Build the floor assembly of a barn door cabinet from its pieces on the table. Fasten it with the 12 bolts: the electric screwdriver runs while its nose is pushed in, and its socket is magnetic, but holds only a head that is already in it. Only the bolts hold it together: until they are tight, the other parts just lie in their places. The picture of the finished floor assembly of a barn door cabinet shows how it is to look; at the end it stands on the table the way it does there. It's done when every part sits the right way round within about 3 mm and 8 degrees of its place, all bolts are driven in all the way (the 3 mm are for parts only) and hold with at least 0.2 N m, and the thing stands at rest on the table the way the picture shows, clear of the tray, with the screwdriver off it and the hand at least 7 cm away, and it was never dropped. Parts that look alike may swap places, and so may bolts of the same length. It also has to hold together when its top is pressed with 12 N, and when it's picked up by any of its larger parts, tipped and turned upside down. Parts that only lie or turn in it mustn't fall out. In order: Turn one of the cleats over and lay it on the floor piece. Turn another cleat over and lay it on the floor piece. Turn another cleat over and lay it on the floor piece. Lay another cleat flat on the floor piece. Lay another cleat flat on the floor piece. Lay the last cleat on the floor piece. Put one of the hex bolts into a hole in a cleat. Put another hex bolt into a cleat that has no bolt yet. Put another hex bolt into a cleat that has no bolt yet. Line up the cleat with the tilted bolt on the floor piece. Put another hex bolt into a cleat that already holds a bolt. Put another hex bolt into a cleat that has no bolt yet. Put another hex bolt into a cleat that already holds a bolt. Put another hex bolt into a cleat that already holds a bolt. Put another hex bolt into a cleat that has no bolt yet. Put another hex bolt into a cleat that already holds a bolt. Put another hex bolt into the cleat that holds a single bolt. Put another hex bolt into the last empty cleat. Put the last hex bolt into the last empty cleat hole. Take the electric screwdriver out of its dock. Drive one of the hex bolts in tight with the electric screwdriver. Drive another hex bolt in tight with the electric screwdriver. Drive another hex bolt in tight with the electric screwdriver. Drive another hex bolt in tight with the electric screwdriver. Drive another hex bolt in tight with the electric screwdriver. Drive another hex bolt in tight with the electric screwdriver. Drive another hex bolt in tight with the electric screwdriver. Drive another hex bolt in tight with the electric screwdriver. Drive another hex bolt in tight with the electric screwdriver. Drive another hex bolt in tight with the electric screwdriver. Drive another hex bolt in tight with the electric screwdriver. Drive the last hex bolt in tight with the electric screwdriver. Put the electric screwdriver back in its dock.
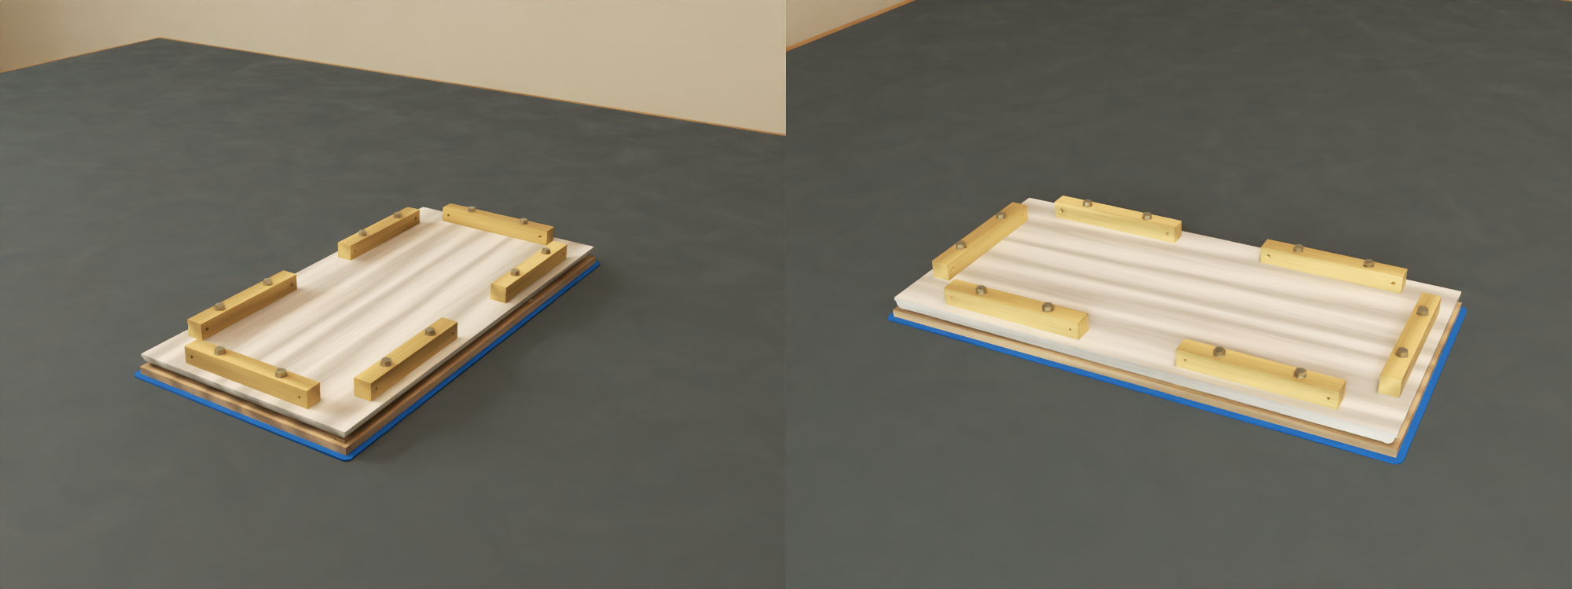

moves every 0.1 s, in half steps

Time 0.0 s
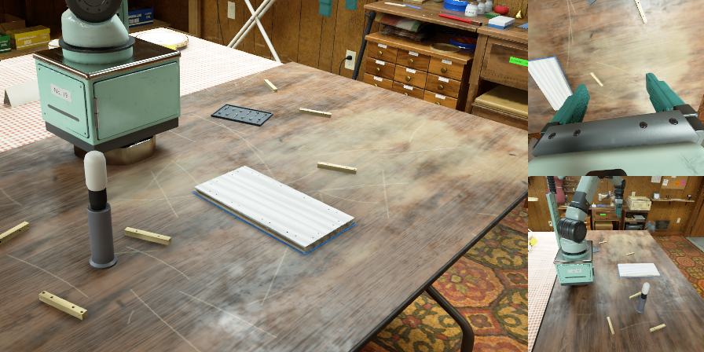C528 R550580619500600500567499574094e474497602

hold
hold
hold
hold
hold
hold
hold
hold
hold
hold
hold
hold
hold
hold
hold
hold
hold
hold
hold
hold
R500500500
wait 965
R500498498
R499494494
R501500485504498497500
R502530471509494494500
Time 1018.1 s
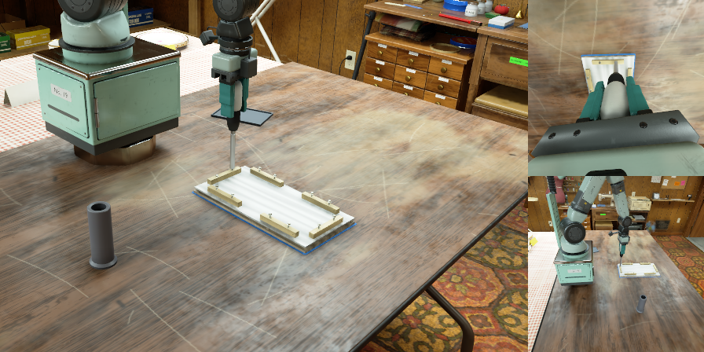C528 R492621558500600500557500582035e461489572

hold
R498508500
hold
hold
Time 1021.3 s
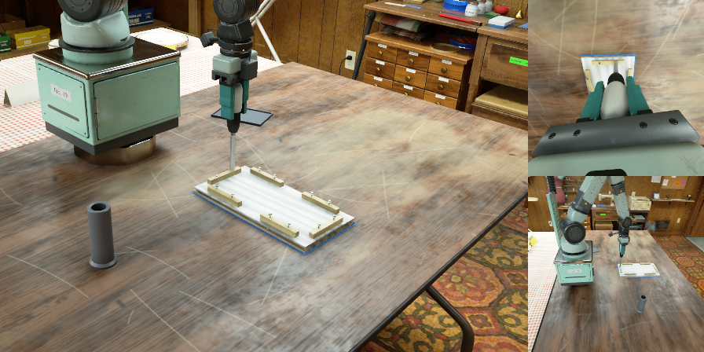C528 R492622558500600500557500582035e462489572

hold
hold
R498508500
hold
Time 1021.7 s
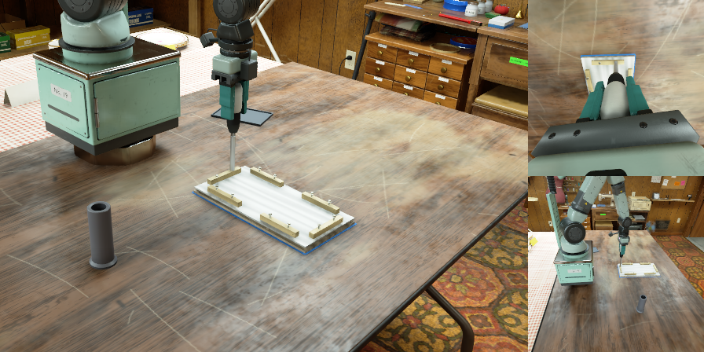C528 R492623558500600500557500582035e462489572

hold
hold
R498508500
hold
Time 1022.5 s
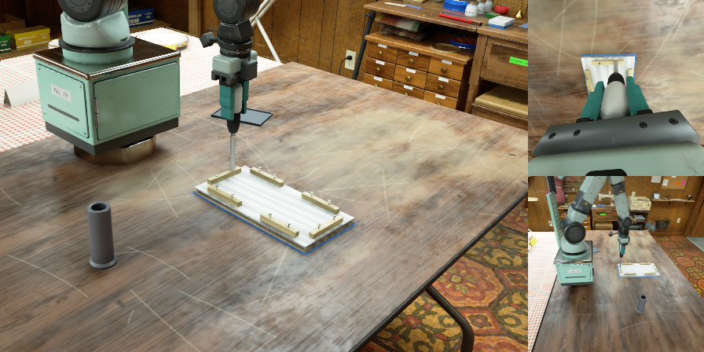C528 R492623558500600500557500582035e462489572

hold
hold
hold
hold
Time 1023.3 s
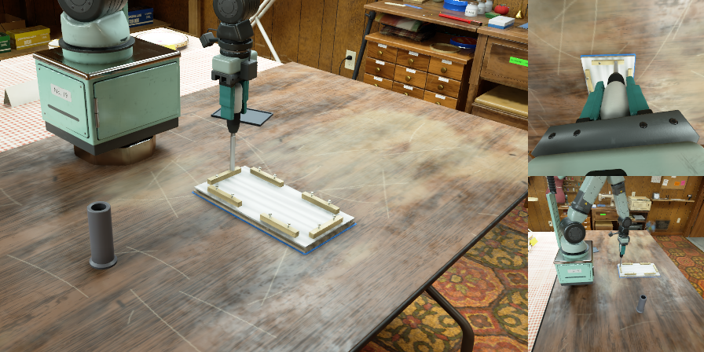C528 R492623558500600500557500582035e462489572

hold
hold
hold
hold
hold
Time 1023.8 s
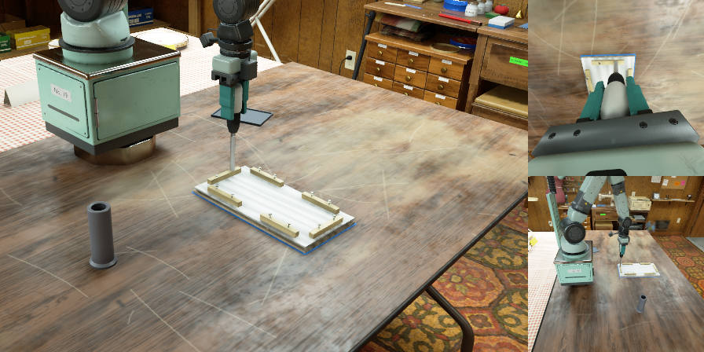C528 R492623558500600500557500582035e462489572

hold
hold
hold
hold
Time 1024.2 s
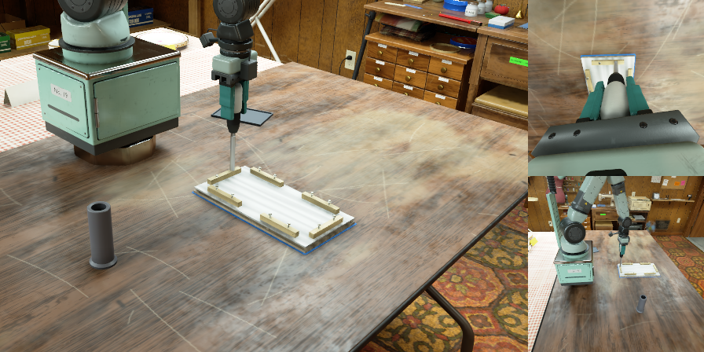C528 R492623558500600500557500582035e462489572

hold
hold
hold
hold
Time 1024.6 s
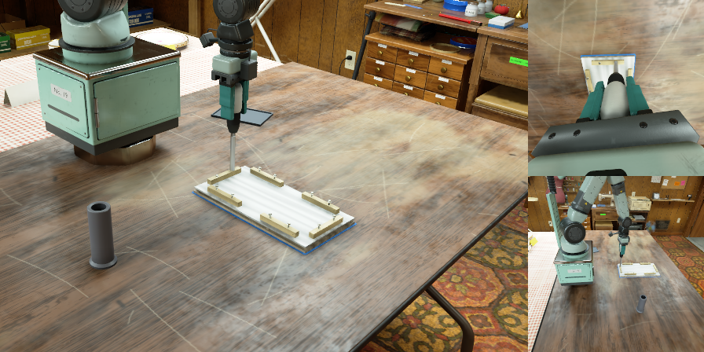C528 R492623558500600500557500582035e462489572

hold
hold
hold
hold
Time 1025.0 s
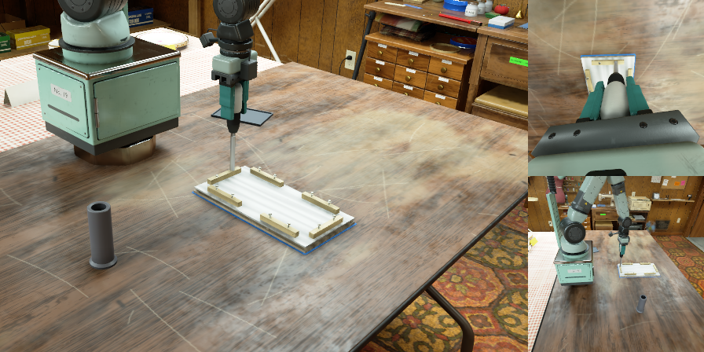C528 R492623558500600500557500582035e462489572

hold
hold
hold
hold
hold
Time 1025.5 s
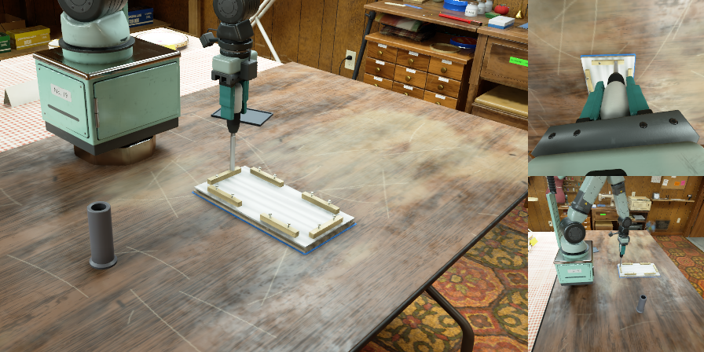C528 R492623558500600500557500582035e462489572

hold
hold
hold
hold
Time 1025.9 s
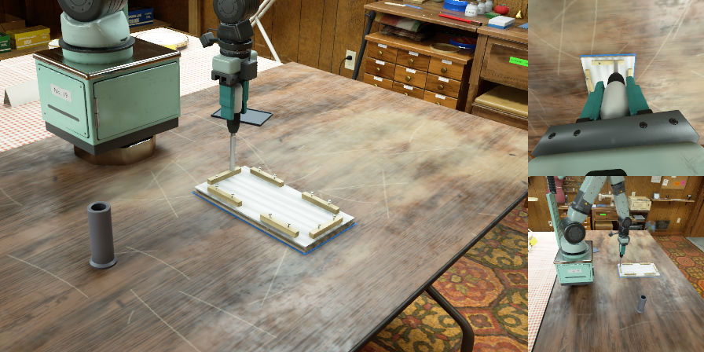C528 R492623558500600500557500582035e462489572

hold
hold
hold
hold
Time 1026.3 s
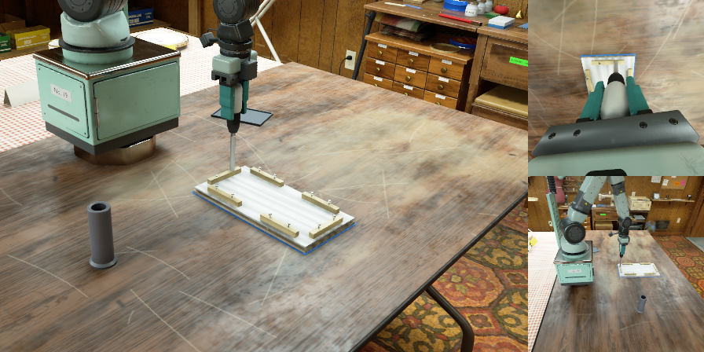C528 R492623558500600500557500582035e462489572

hold
hold
hold
hold
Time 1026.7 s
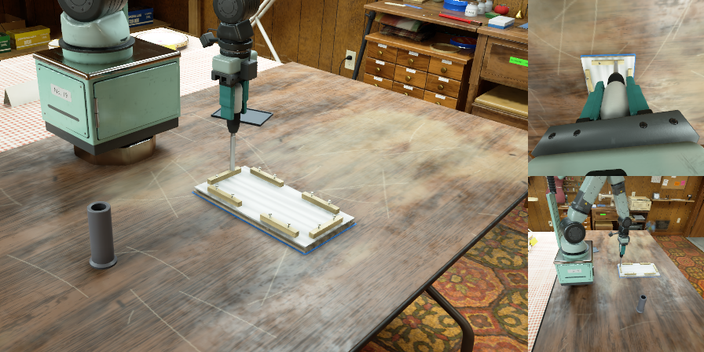C528 R492623558500600500557500582035e462489572

hold
hold
hold
hold
hold
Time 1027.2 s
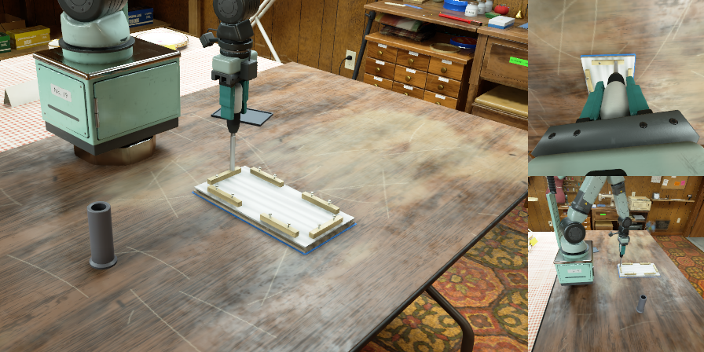C528 R492623558500600500557500582035e462489572

R498502500
R500494500
R502482500
R504474499
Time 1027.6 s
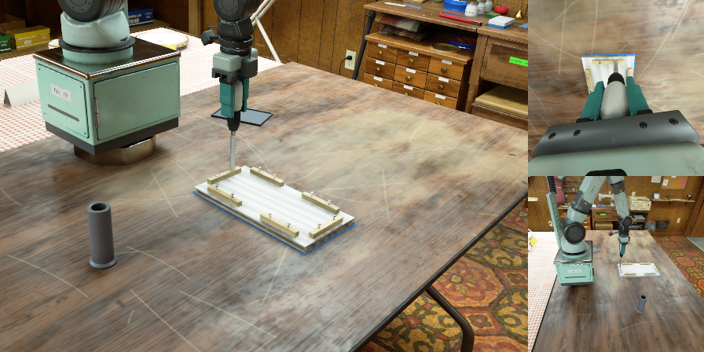C528 R492621558500600500557500582035e461488572

R524472497
R550480494
R564490494
R560496494
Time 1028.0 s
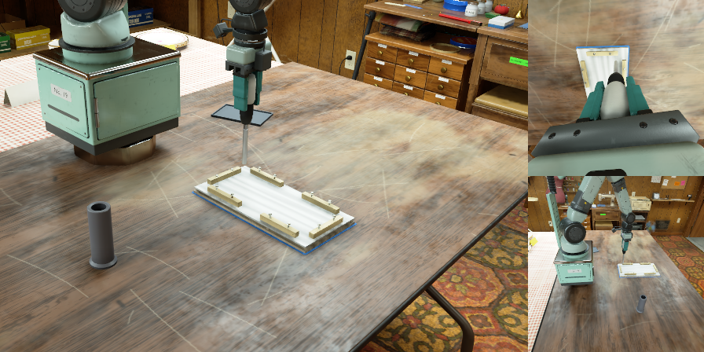C528 R499617557499600500557500582035e462489573

R548500497
R534502497
R520502498
R508500498
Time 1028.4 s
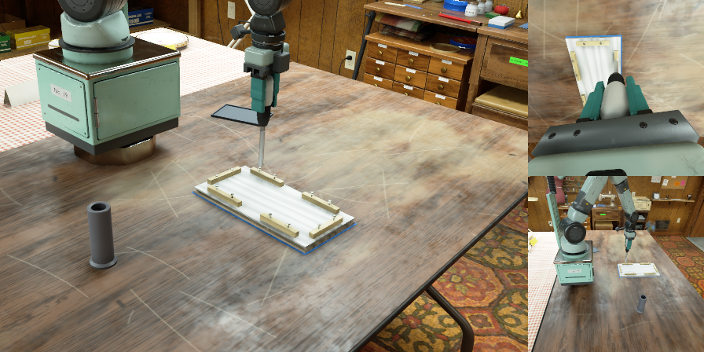C528 R508617557499600500557500582035e466491573

hold
hold
hold
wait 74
R496500503
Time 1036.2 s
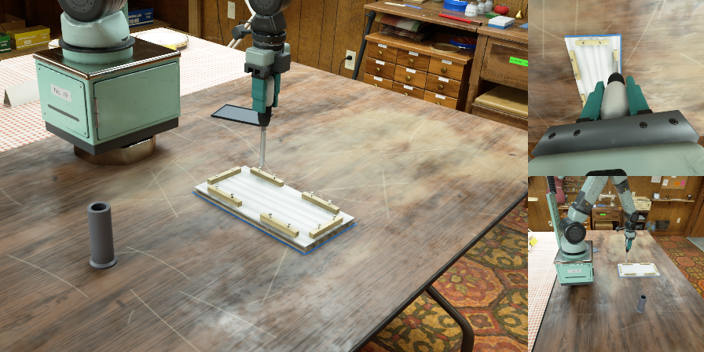C528 R508618556500600500557500582035e466491573

R493504507
R495506507
R499506504
R500504502
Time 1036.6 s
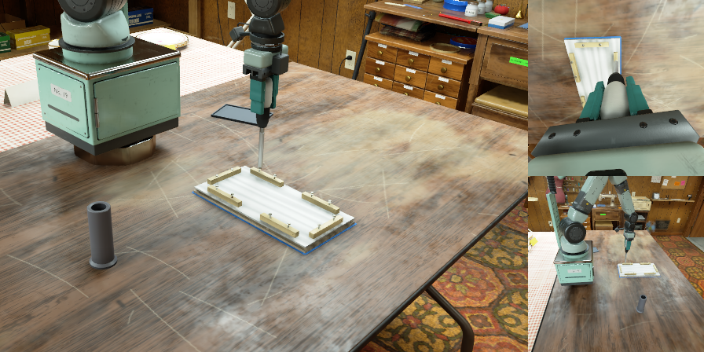C528 R507619558500600500557500582035e466492573

R500502502
hold
hold
R500500500
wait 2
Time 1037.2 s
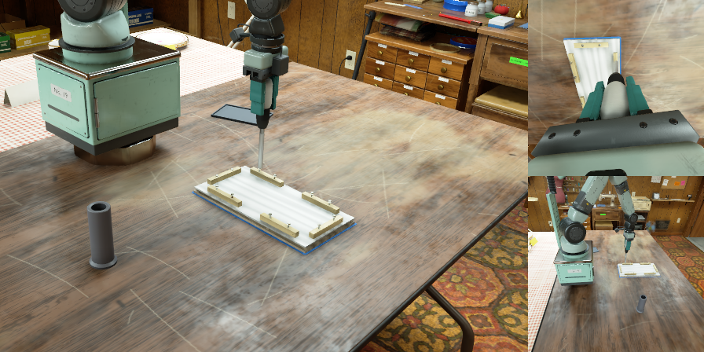C528 R507619558499600500557500582035e467492573

hold
hold
hold
hold
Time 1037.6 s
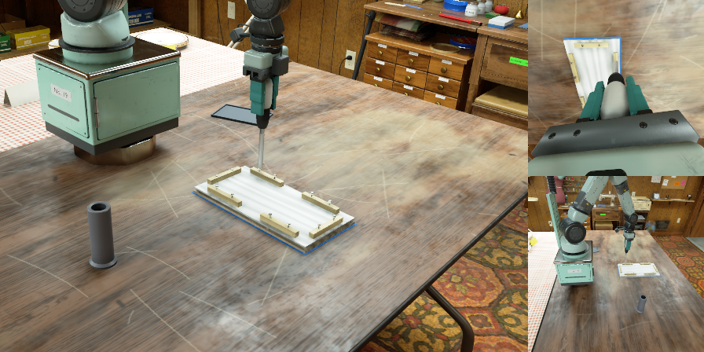C528 R507619558499600500557500582035e467492573

hold
hold
hold
hold
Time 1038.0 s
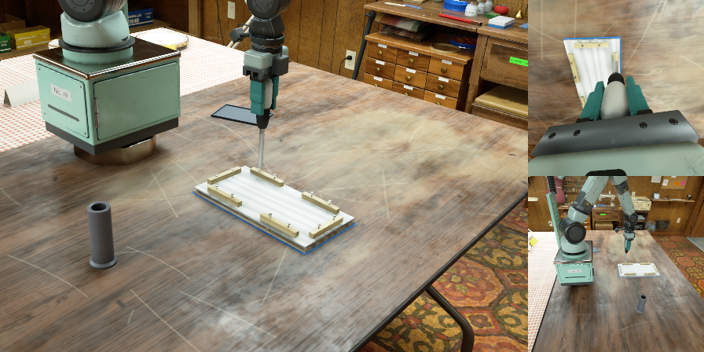C528 R507619558500600500557500582035e467492573

hold
hold
hold
R500500500
hold
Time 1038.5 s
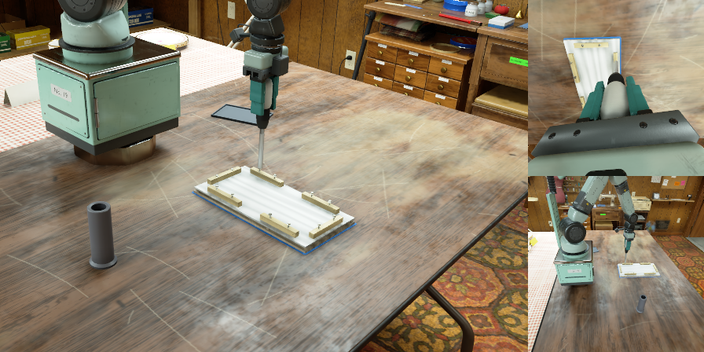C528 R507620558499600500557500582035e467492573

R498502498
R496502499
R496504499
R496506499
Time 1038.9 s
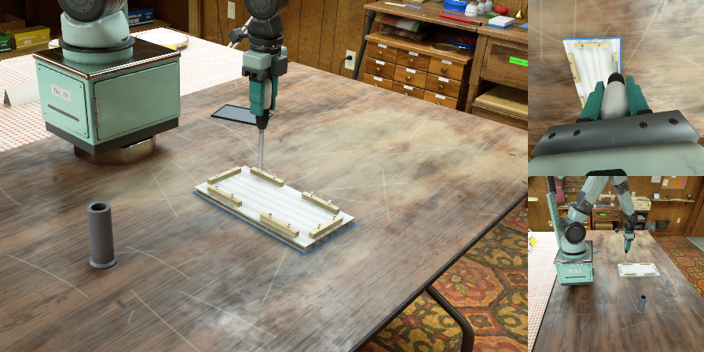C528 R507620558500600501557499582035e466492573

R496506499
R494508499
R498506500
R498506500
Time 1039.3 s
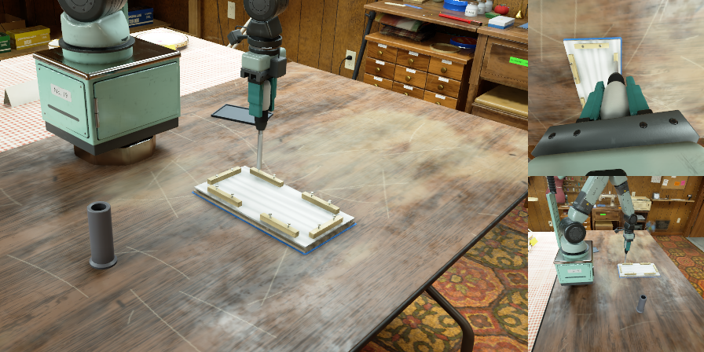C528 R507620558500600500557500582035e467492573

hold
hold
hold
hold
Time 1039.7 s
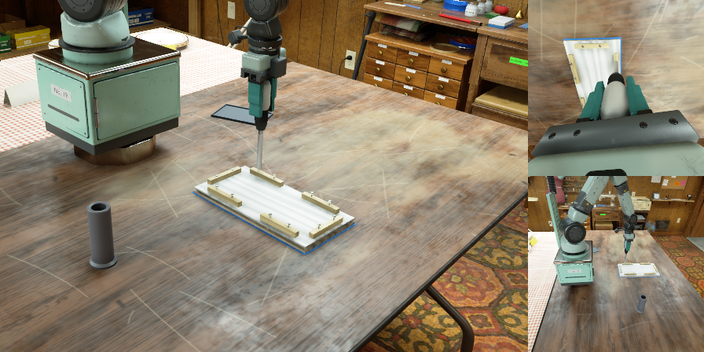C528 R507620558500600500557500582035e467492573

hold
hold
hold
hold
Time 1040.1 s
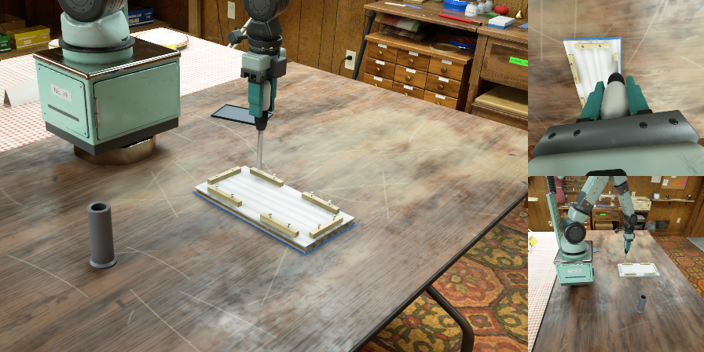C528 R507620558500600500557500582035e467492573

hold
hold
hold
hold
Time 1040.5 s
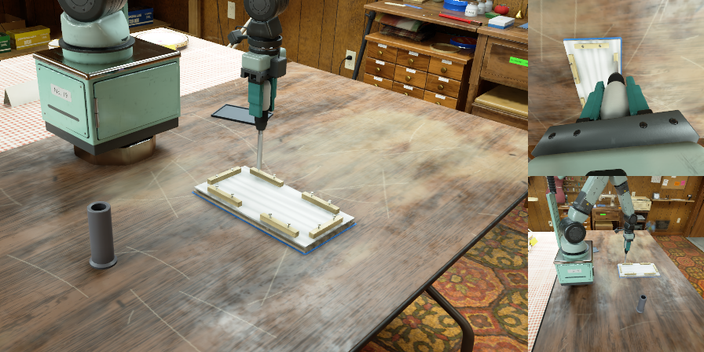C528 R507620558500600500557500582035e467492573

hold
hold
hold
hold
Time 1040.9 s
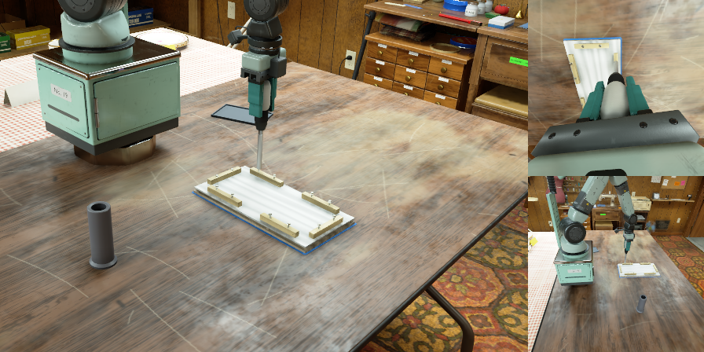C528 R507620558500600500557500582035e467492573

hold
hold
hold
hold
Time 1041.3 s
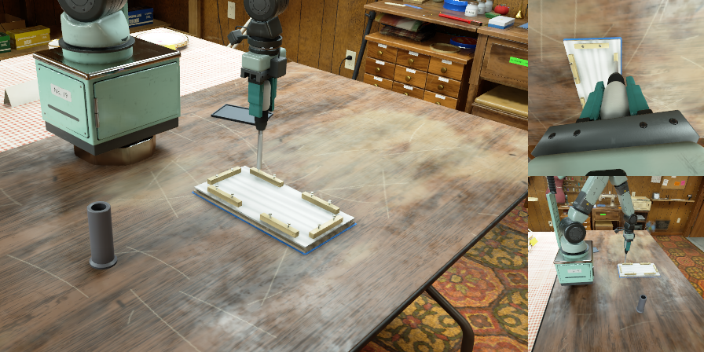C528 R507620558500600500557500582035e467492573

hold
hold
hold
hold
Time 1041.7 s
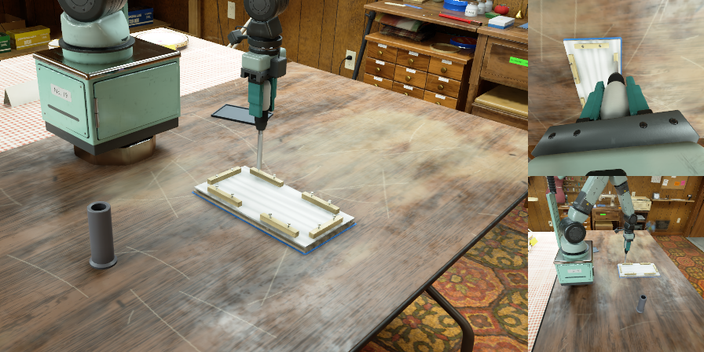C528 R507620558500600500557500582035e467492573

hold
hold
hold
hold
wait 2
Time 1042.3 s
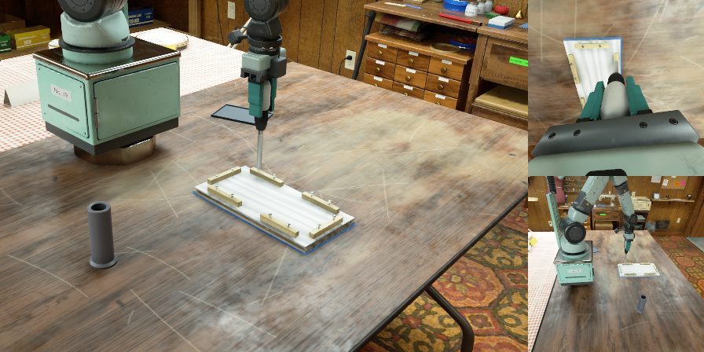C528 R507620558500600500557500582035e467492573

hold
hold
R500506500
R500508500
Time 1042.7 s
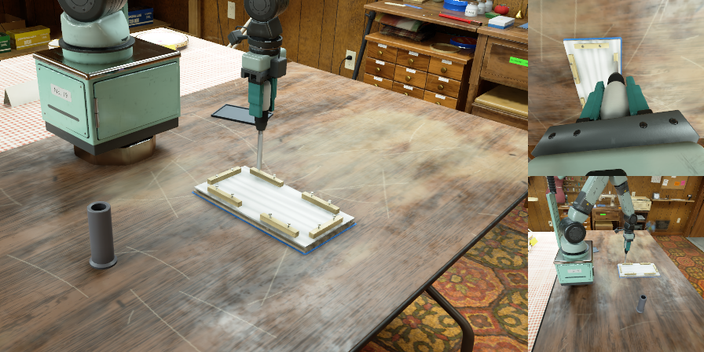C528 R507620558500600500557500582035e467492573

R498510500
hold
R496508501
hold
